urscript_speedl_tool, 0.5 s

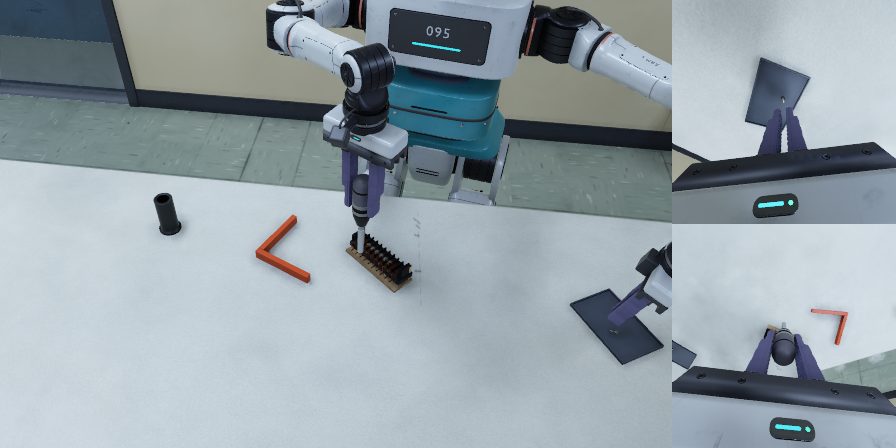R 45 715 774, 0 100 0, -80 0 60, 35. L 516 906 684, -20 97 16, -61 0 -80, 9. Base. Camera 961, 0 70 71, 100 0 0

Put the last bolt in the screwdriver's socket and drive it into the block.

speedl(in_tool([0.000, 0.000, 0.000, 0.00, 0.00, 0.00]), a=5) # right
rq_move(204) # right
speedl(in_tool([0.009, 0.001, 0.050, -0.01, 0.00, -0.05]), a=5) # left
rq_move(236) # left
set_base([0.000, 0.000, 0.000])
